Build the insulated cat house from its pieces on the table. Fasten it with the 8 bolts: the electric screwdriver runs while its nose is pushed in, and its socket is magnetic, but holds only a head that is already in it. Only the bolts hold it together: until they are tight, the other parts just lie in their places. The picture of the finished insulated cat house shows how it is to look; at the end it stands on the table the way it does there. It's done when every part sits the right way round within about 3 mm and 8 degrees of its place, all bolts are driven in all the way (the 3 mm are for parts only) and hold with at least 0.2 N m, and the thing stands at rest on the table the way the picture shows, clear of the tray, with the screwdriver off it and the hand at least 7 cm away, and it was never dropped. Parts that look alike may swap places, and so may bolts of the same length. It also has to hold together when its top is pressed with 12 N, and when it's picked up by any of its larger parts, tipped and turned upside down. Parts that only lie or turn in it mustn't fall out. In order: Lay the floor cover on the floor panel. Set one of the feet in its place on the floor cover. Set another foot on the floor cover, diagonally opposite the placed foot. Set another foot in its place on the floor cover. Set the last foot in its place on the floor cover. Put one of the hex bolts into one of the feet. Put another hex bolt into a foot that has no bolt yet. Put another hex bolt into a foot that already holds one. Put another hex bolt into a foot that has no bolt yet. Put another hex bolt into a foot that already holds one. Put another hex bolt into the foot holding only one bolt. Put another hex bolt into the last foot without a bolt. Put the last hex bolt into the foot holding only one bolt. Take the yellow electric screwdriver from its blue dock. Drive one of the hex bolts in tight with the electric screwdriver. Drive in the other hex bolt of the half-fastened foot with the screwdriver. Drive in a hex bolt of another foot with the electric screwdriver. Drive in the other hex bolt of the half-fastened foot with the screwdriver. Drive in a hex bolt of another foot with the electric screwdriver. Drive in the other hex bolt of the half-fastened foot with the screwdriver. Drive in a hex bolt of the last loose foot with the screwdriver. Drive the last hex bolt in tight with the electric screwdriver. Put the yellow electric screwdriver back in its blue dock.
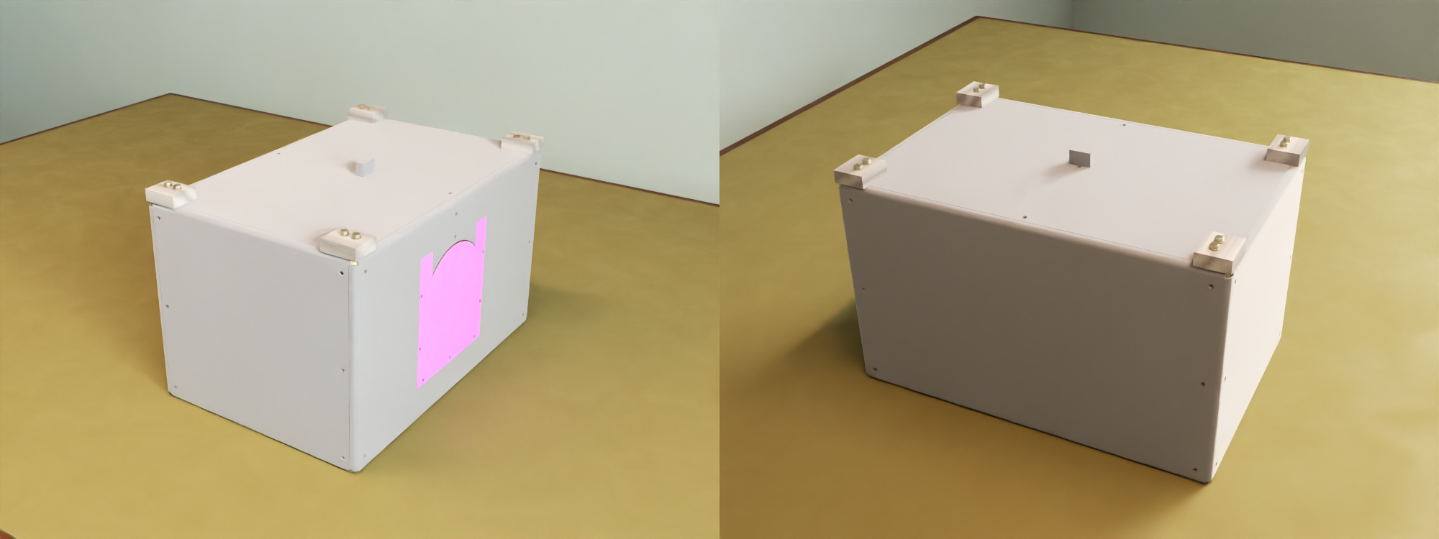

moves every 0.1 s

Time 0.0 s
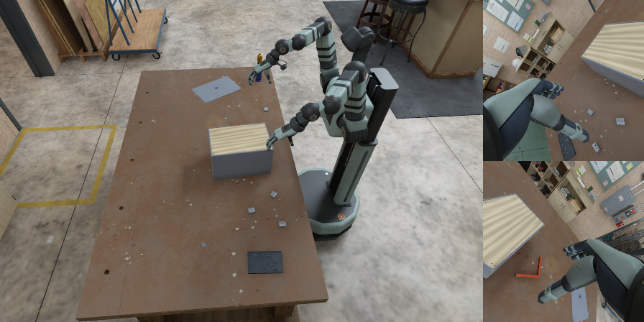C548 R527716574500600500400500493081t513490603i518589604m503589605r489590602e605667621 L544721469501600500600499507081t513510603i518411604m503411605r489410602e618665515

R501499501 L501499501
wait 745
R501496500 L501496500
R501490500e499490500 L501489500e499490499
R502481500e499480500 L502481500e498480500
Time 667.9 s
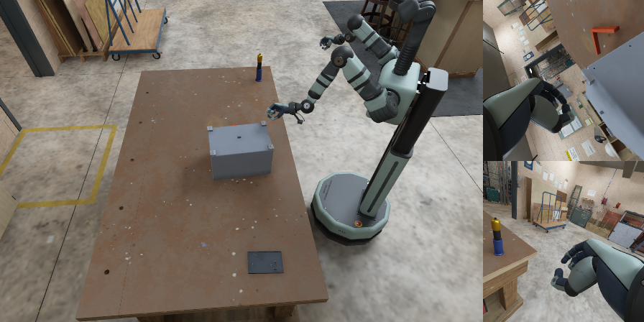C548 R635746718441581498470480593005t514526591i515552592m505536562r492534555e656675648 L537747542422538450557507418000t516466587i517455588m506463559r491466553e612663542

L499482465512486497500t499506503i499494504m500500503r500500503
L499485463512486497500
L498486460512485498500
L499489459512485498500i499498501
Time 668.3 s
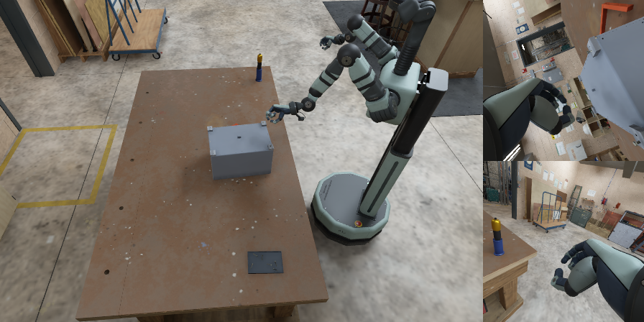C548 R635745718441581498470480593005t514526591i515552592m505536562r492534555e656675648 L537740527435550442573517433002t515471590i516450592m506463562r491466556e614656531

L499491459512486497500
L499495459513486497500
L499498458513486498500e499496465
L498502458512486498500
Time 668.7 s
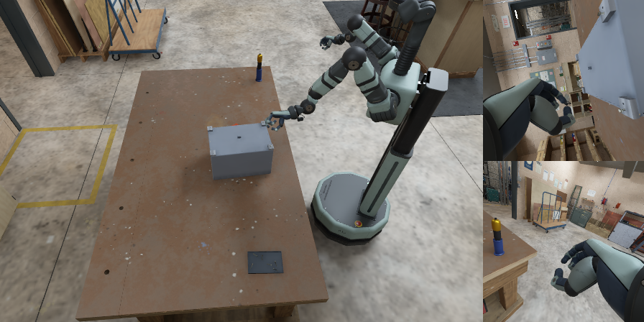C548 R635745718441581498470480593005t514526591i515552592m505536562r492534555e656675648 L537739512448561441584524451003t514472590i515450592m506463562r491466556e615653517

L497504457512486497500
L497507457512486497500
L498510459513487498500
L498513459513487498500
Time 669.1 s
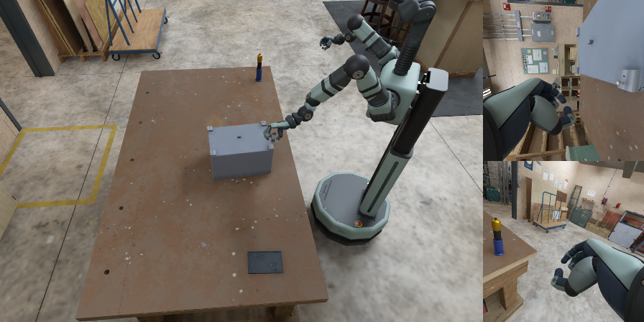C548 R635745718441581498470480593005t514526591i515552592m505536562r492534555e656675648 L536742493464575445593528476003t514472590i515450592m506463562r491466556e614654504

L498514460512486498500
L499516459512486498500
L500519458513486498500e496516468
L500524457513487498500
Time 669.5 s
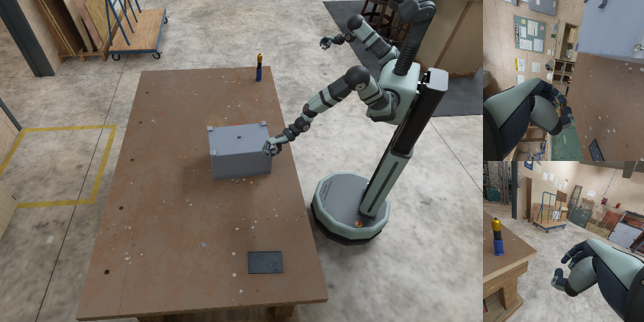C548 R635745718441581498470480593005t514526591i515552592m505536562r492534555e656675648 L535749478475584452596527497003t514472590i515450592m506463562r491466556e613659491

L499528456513487497500
L498531456513487497500
L498531459512487498500
L499533460512487498500
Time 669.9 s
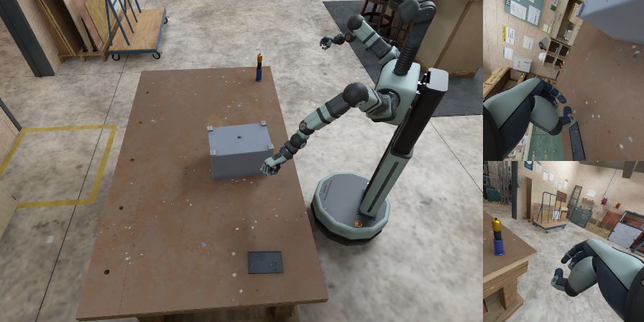C548 R635745718441581498470480593005t514526591i515552592m505536562r492534555e656675648 L535763459488594467595520523003t514472590i515450592m506463562r491466556e610669479

L500535462512487498500
L501537465512488499500
L501538467511488499500
L501541469511488498500
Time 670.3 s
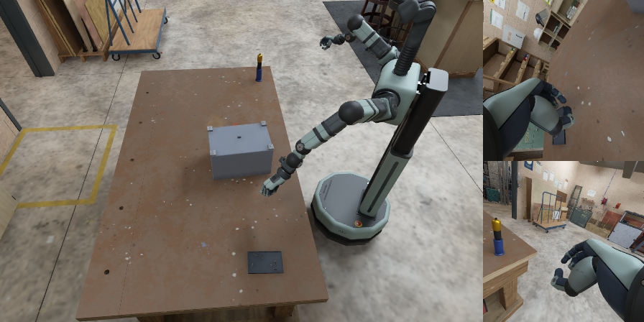C548 R635745718441581498470480593005t514526591i515552592m505536562r492534555e656675648 L534779444495598482589512543003t514472590i515450592m506463562r491466556e607683470

L501542472511489498500
L501541476510490499500
L501536481509491499500
L502527488506494500500
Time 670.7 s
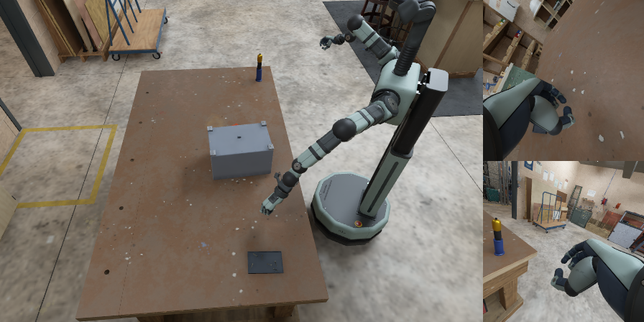C548 R635745718441581498470480593005t514526591i515552592m505536562r492534555e656675648 L534796434500600497582502557003t514472590i515450592m506463562r491466556e605700466

L502517492504496500500
L502508497
hold
hold
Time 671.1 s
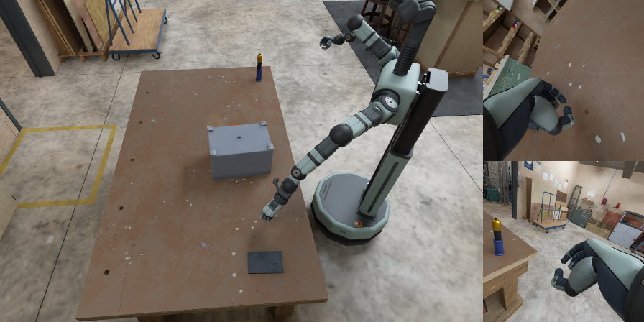C548 R635745718441581498470480593005t514526591i515552592m505536562r492534555e656675648 L535802432500600500580499560003t514472590i515450592m506463562r491466556e604706466

hold
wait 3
B504501503
B512505509
B523510518
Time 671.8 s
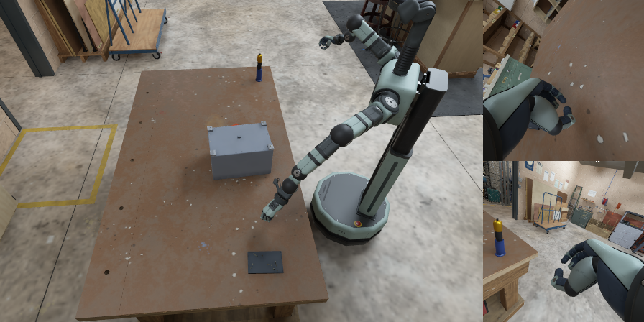C548 R632745717441580498469480593005t514526591i515552592m505536562r492534555e653675648 L535801430500600500579500561003t514472590i515450592m506463562r491466556e603706466

B533515526
B542518533
B548521538
B551523540
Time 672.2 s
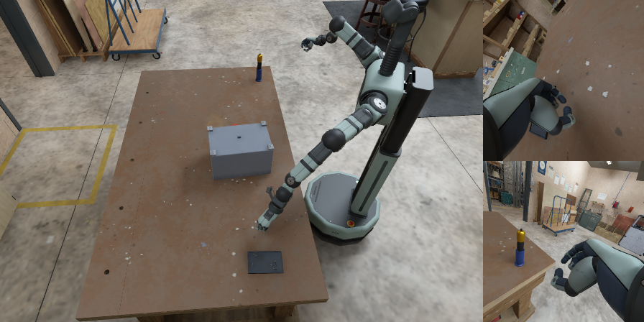C548 R599746711442581492460480590005t514526591i515552592m505536562r492534555e627675644 L528802417500600500574500568003t514472590i515450592m506463562r491466556e593706458

B552523541
B550522540
B546521537
B539518532
